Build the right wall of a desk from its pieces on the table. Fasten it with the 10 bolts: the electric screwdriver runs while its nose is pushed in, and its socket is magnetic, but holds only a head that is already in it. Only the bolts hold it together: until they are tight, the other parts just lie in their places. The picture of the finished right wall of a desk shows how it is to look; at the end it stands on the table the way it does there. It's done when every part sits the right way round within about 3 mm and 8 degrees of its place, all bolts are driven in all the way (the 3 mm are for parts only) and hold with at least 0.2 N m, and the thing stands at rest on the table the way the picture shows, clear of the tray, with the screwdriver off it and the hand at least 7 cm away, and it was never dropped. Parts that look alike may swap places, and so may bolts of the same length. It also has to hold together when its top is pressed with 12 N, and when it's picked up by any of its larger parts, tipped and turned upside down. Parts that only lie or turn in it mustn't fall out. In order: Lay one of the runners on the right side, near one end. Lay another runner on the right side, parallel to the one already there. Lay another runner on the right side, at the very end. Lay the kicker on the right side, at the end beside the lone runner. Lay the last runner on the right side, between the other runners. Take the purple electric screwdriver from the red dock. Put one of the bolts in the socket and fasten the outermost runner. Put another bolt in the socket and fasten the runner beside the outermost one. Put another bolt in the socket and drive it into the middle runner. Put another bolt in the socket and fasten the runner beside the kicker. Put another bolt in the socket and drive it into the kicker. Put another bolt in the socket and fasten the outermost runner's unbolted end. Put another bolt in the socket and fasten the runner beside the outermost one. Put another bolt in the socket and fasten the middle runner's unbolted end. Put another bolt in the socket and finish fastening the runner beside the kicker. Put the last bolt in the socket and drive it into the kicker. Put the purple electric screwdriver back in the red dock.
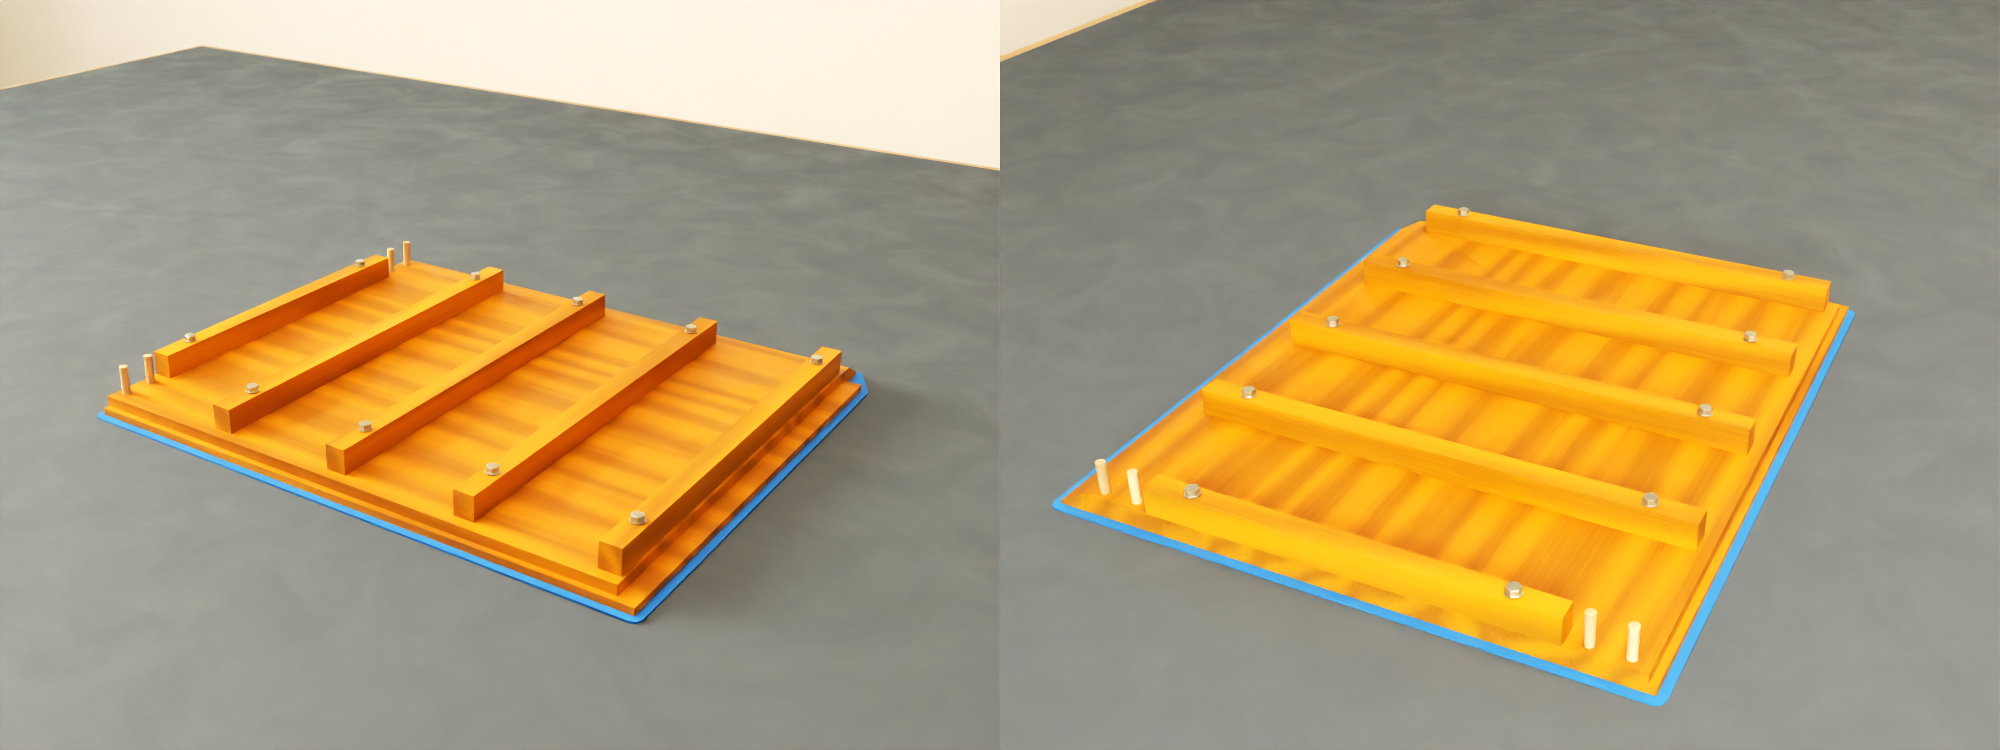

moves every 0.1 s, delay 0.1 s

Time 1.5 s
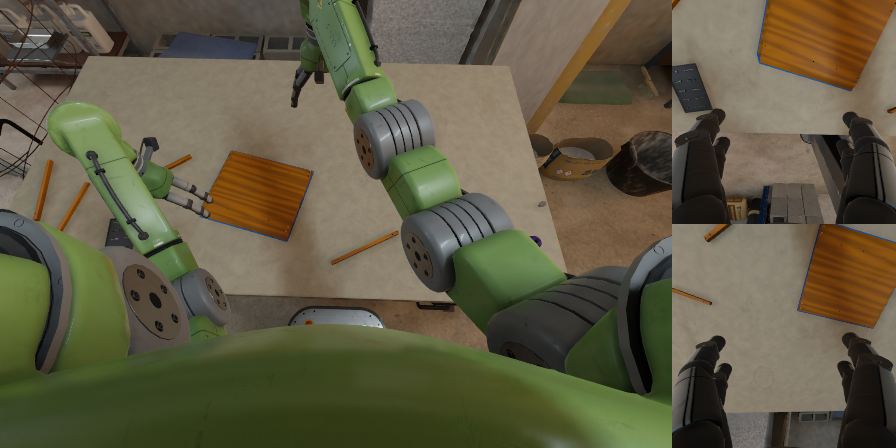C567 R494630389499600500400499503126t518426647i518574647m482574647r482426647e521584319 L407646325500600501600500496126t518574647i518426647m482426647r482574647e444609262 E502568

R501499498 L501499499
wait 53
E500498
E498485
E494465
E492451
E493456
hold
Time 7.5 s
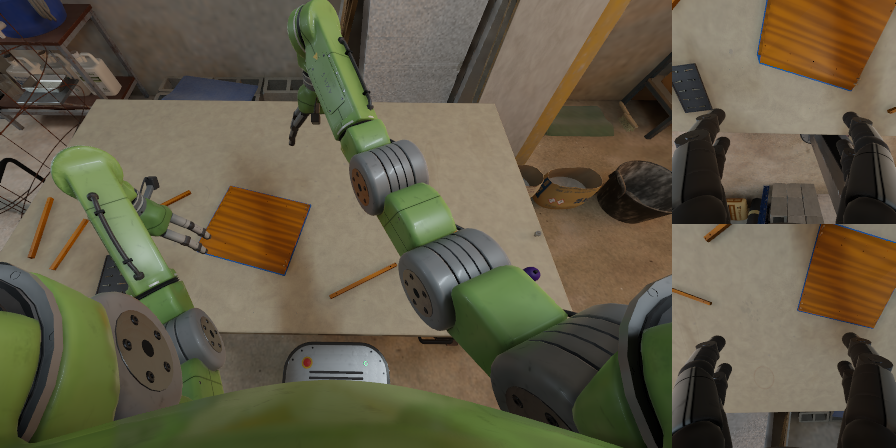C560 R490631387499600500400499501126t518426647i518574647m482574647r482426647e519586317 L405648320500600501600500498126t518574647i518426647m482426647r482574647e443611258 E501560

hold
hold
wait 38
L502499500
L505500502
L508500506501500499500
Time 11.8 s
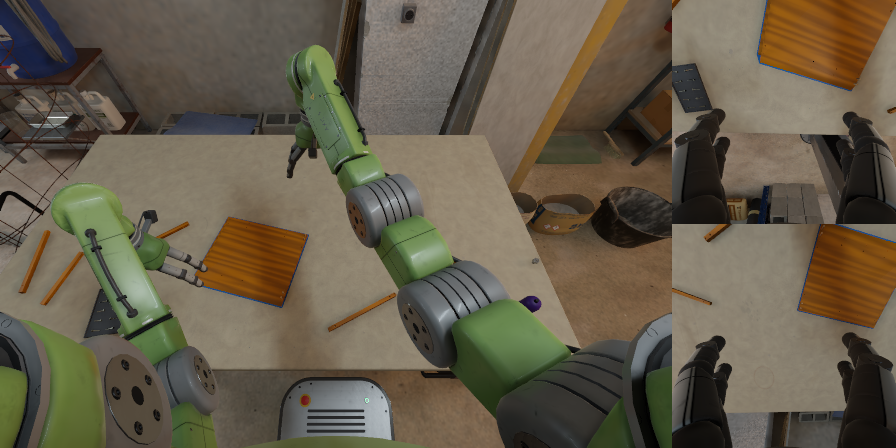C556 R489632385499600500400499500126t518426647i518574647m482574647r482426647e518587316 L404649318500600501600500499126t518574647i518426647m482426647r482574647e443612256 E500556

L512500509501499497500
L516500513501499496500e498500507
L521500516501499496500
L526500519501499495500e499502509
L530500520501499494500
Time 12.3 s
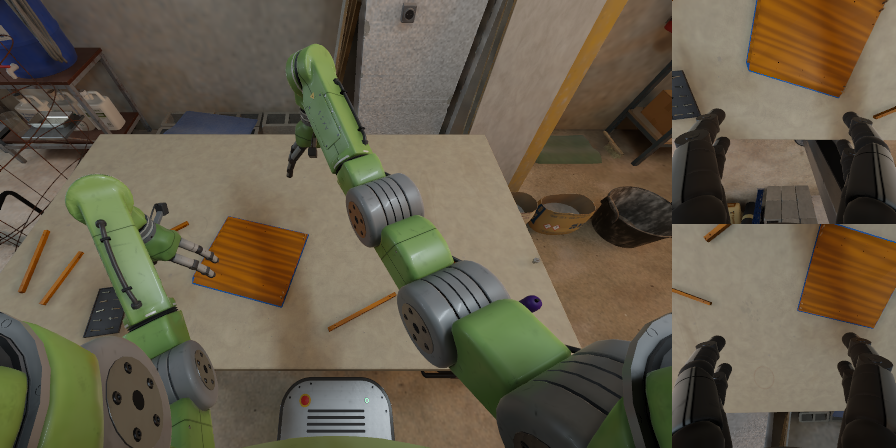C556 R489632385499600500400499500126t518426647i518574647m482574647r482426647e518587316 L411649324504600503600495500126t518574647i518426647m482426647r482574647e443611259 E500556

L535500522501499493500e500501512
L541499523501499493500
L547498523500498492500e502500515
L553497522498498490500e503499518
L560497520497499489500
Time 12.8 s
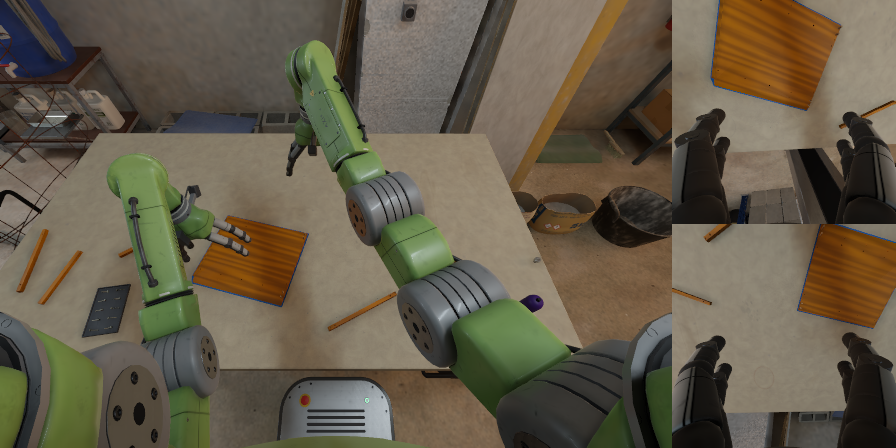C556 R489630385499600500400499500126t518426647i518574647m482574647r482426647e518586316 L430648336516599503599484503126t518574647i518426647m482426647r482574647e443609265 E500556

L567496517496500488500e507497519
Re501496500 L577498510495504486500
L576504498497513483500
L558509488501519482500
L535513483505520484500e503508491
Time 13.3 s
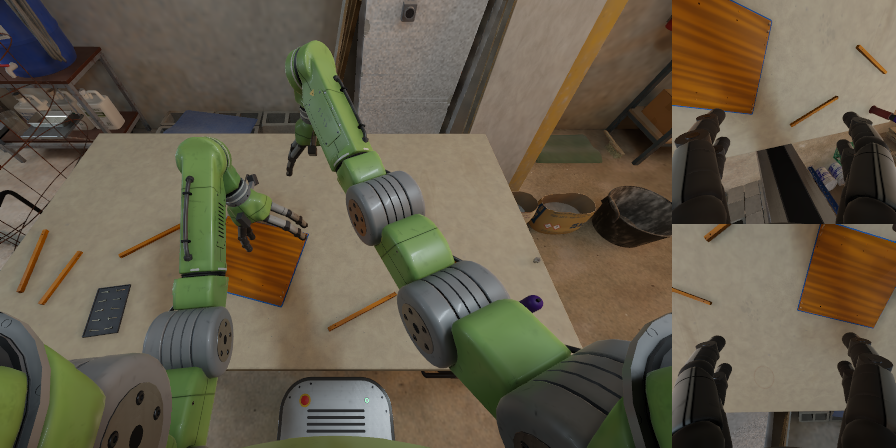C556 R489631385499600500400499500126t518426647i518574647m482574647r482426647e518585316 L466648343537593493593463498126t518574647i518426647m482426647r482574647e448608272 E500556

L521513484508519486500e501506487
L515514485510518487500e500506486
L514514486512517488500e500506486
L514513487513516488500e500505485
R502499499 L514513487514516488500e500505485
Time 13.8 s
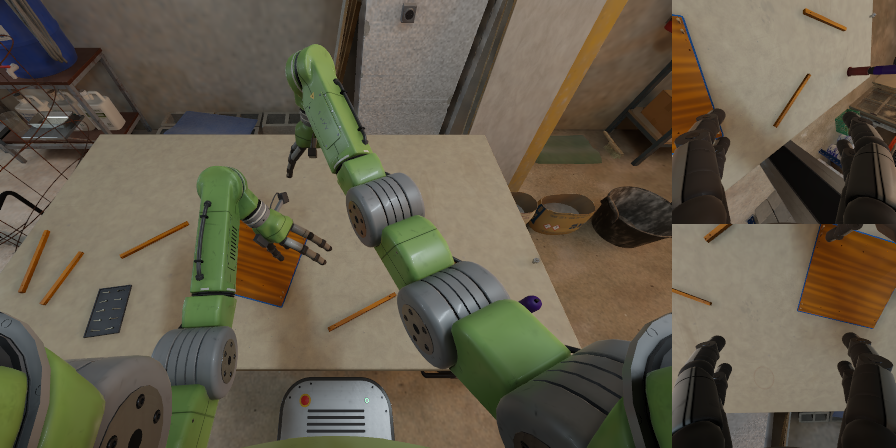C556 R489632385499600500400499500126t518426647i518574647m482574647r482426647e518586316 L480655335556582489574445462126t518574647i518426647m482426647r482574647e449613266 E500556

L514514487516517488500e500505485
L514514487517516489500e501504484
L513513488519515490500e501503483
L512513488520515490500e501502483
Re500503502 L511513489522514491500e501502483
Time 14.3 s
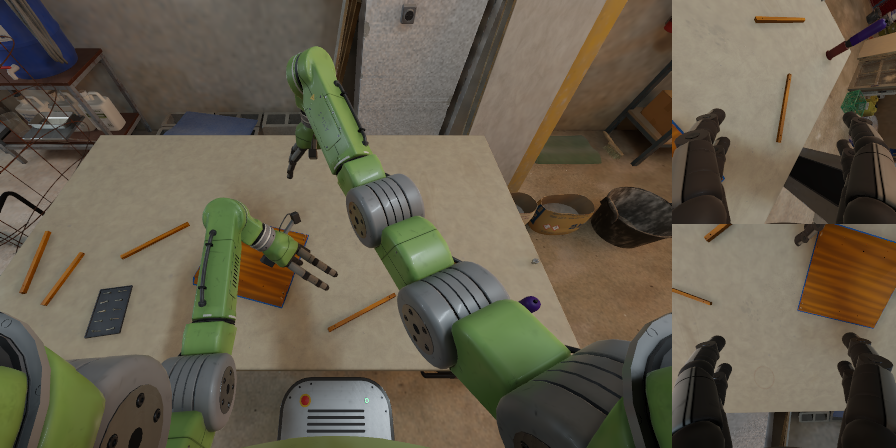C556 R489633385499600500400499500126t518426647i518574647m482574647r482426647e518587316 L487663329569572493547449428126t518574647i518426647m482426647r482574647e449616256 E500556

L510514490523513492500e501502482
L510514493524511494500e501501482
L511514501526508495500e501500484
L512515513527502497500e501502486
L509514526525494499500e501503490
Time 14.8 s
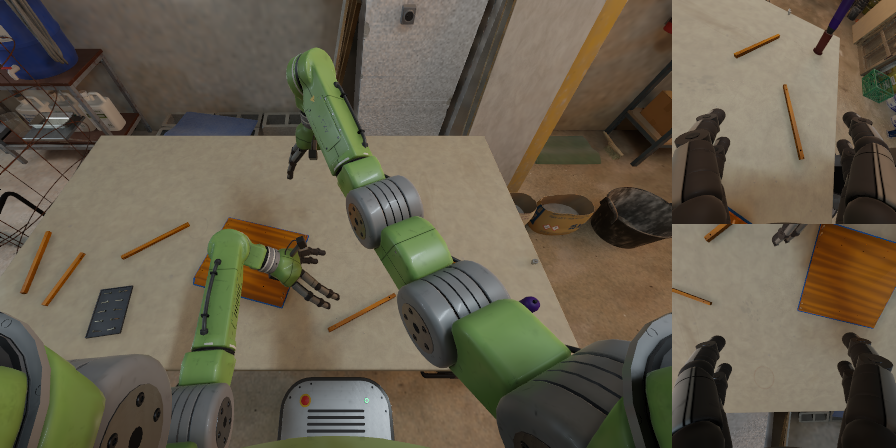C556 R489634386499600500400499500126t518426647i518574647m482574647r482426647e518588316 L492671326577563506524480405126t518574647i518426647m482426647r482574647e450617247 E500556

L505512535522488502500e500503494
L500510540521485504500
L495509541521484506500e500504497
L490508539521484508500
L485506536521484510500e499502498
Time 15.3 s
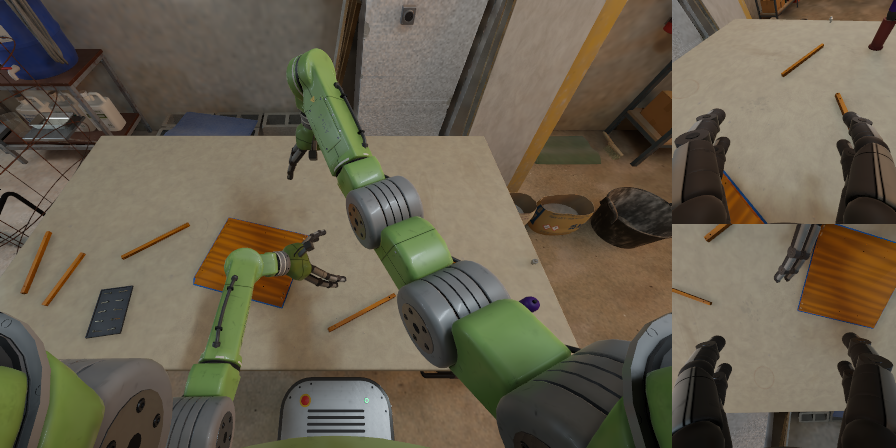C556 R489634386499600500400499500126t518426647i518574647m482574647r482426647e518588316 L494678345570557543540519410126t518574647i518426647m482426647r482574647e450619244 E500556

L480504533521483512500
L477501530521483514500e499502497
Re500503502 L474499526521484516500
L472495522521484517500e499503499
L475489517521485516500
